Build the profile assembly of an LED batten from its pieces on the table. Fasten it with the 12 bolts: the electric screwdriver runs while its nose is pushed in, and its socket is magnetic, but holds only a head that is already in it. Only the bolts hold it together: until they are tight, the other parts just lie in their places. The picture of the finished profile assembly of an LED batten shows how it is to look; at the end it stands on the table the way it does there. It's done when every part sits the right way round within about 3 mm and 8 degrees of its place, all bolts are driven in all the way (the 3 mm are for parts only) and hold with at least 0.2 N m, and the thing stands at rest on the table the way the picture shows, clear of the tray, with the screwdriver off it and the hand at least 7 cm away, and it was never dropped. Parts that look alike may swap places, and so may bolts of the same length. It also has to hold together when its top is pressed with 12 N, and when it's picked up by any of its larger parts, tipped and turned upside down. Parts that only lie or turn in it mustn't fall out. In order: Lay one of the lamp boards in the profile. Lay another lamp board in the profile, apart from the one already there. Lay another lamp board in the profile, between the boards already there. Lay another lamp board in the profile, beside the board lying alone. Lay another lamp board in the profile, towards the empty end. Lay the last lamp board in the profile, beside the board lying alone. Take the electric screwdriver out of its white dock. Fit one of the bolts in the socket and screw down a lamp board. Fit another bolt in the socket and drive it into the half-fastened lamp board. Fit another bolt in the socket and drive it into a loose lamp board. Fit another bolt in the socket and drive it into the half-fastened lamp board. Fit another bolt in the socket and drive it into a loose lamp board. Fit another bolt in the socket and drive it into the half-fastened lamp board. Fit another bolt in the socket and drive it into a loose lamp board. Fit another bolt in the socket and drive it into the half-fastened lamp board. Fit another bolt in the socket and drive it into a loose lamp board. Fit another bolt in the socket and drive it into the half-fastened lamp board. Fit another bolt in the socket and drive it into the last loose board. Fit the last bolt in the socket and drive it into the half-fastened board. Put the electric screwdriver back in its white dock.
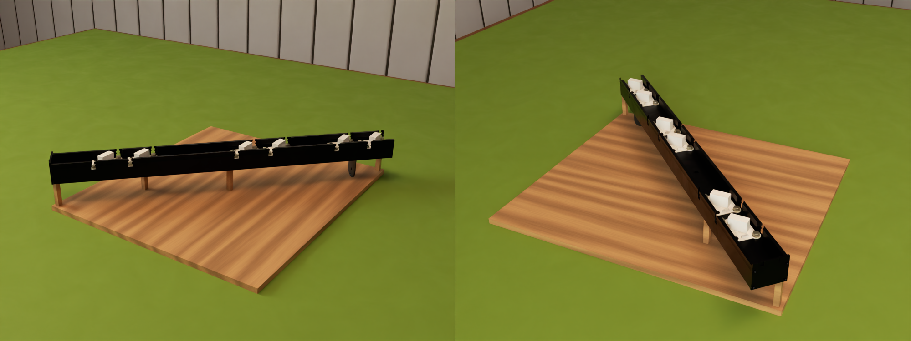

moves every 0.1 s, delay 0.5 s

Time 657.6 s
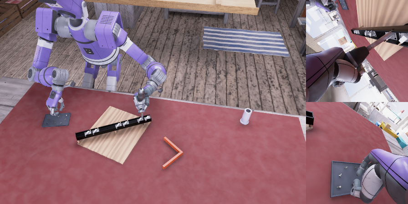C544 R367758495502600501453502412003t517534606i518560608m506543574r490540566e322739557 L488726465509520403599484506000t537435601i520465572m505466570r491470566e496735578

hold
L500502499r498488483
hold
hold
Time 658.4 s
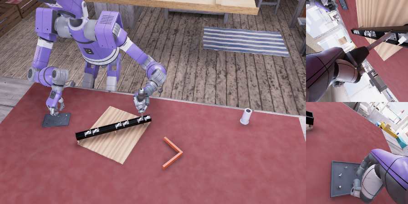C544 R367758495502600501453502412003t517534606i518560608m506543574r490540566e322739557 L488726465509520403599484506000t537435601i520465572m505466570r491470566e496735578

L501503499
hold
L500502499i502492483
hold
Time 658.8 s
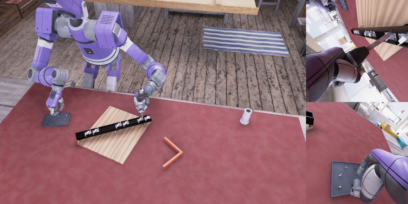C544 R367758495502600501453502412003t517534606i518560608m506543574r490540566e322739557 L488726465509520403599484506000t537435601i520465572m505466570r491470566e496736578

Lr500488484
hold
hold
L500503499
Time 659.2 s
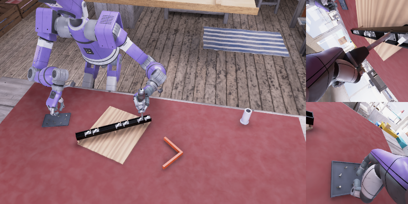C544 R367758495502600501453502412003t517534606i518560608m506543574r490540566e322739557 L489726465510521403599484506000t536434601i519465572m505466570r491470566e495736578

hold
L501502499
hold
L500502499i503492483
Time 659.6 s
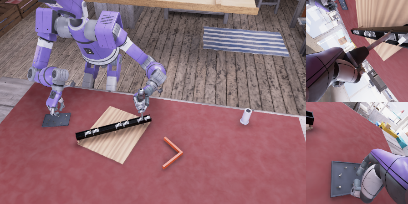C544 R367758495502600501453502412003t517534606i518560608m506543574r490540566e322739557 L488726465509520403599484506000t536435601i519465572m505466570r491470566e496736578

hold
hold
hold
Lr499488484
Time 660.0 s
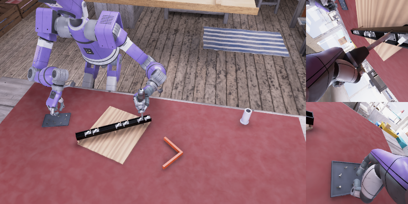C544 R367758495502600501453502412003t517534606i518560608m506543574r490540566e322739557 L488726465509521403599484506000t536434601i519465572m505466570r491470566e496736578

hold
hold
hold
hold
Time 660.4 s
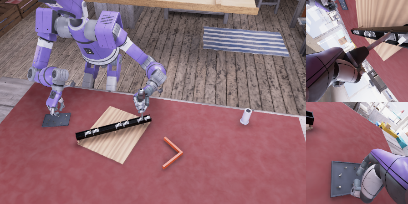C544 R367758495502600501453502412003t517534606i518560608m506543574r490540566e322739557 L488726465509521403599484506000t536435601i520465572m505466570r491470566e496736578

hold
hold
hold
hold
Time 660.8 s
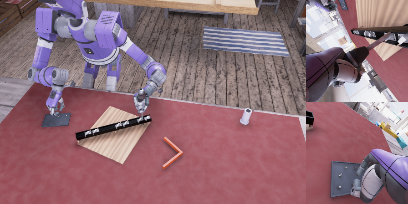C544 R367758495502600501453502412003t517534606i518560608m506543574r490540566e322739557 L488726465509521403599484506000t537435601i520465572m505466570r491470566e496736578

hold
Li502492483
hold
hold
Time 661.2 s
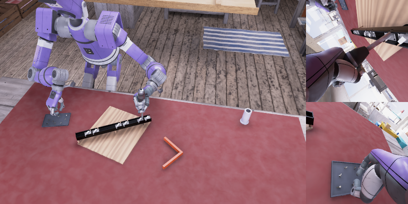C544 R367758495502600501453502412003t517534606i518560608m506543574r490540566e322739557 L488726465509521403599484506000t536435601i520465572m505466570r491470566e496736578

hold
hold
hold
hold
hold
hold
hold
hold
Lm501491487
hold
hold
hold
hold
hold
Lt498492496m500492486r498488484
hold
hold
hold
hold
Lr499488484
hold
hold
Lt497491494
hold
Lr500488484
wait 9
Lr499488483
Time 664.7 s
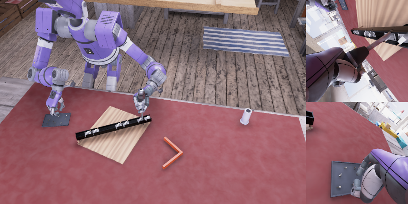C544 R367758495502600501453502412003t517534606i518560608m506543574r490540566e322739557 L488726465509520403599484506000t537435602i520465572m505465571r491470567e496736578

hold
hold
hold
hold
hold
hold
Lt496492495
Lm500492485
hold
hold
hold
hold
Lt497492495
hold
hold
hold
hold
hold
Lt498492495
hold
hold
hold
hold
Lr498488484
hold
Lm501492486
hold
hold
Lr499488484
hold
hold
hold
hold
Lr500488484
hold
hold
hold
hold
hold
hold
Lm500492486
hold
hold
hold
Lr499488483
hold
hold
Lt497492496
hold
hold
hold
hold
hold
hold
Lt497491494
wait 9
Lr498488484
hold
hold
hold
hold
Lr499488484
hold
hold
hold
hold
Lr500488484
hold
hold
hold
Lt497492494
hold
hold
Lt497492495
hold
hold
hold
Lr499488483
Lt497493496
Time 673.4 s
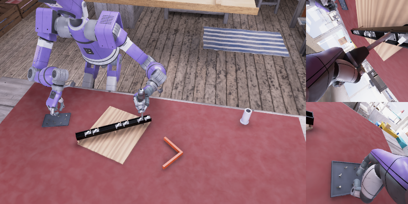C544 R367758495502600501453502412003t517534606i518560608m506543574r490540566e322739557 L488726465509521403599484506000t536434601i520465572m505465570r491470566e496736578

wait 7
Ri500501499
R495500501500501500500
R488500502
R485500503500502500500
R487501502
R492501501
Lt498493496
hold
hold
